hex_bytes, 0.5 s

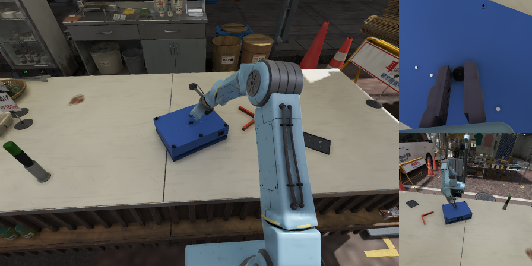R -27 569 685, -59 75 29, 44 0 90, 16. Base. Camera 703, 0 72 70, 100 0 0

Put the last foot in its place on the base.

A8088CB2E800800800D77800800800
